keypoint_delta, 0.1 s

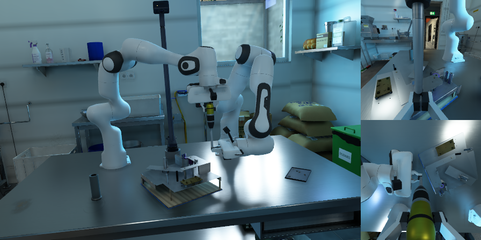R 127 207 1230, 1 100 -3, -100 1 -10, 34. L 137 408 1229, -100 1 -1, -1 0 100, 3. Camera 572, -1 20 98, 100 6 0

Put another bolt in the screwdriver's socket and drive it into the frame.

R500502500490501501510501503 L500499500500497505500497496
